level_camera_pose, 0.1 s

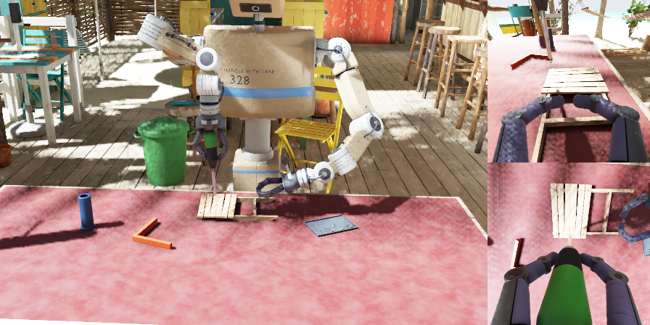R -98 605 1555, 3 100 0, 100 -3 -5, 28, tips 0 -22 146, 0 22 146. L 45 744 1597, -95 30 2, 2 0 100, 11, tips 0 14 129, 0 -13 130. Base. Camera 828, 0 37 93, 100 0 0
R475651639503600500600497495028t500500500i500500500 L511686649405530502502500600011t500500500i500500500 B500500500

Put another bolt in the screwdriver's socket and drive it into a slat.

R471656637498600500600502494013t500527488i500461479 L512691652406534502502500600012t500499500
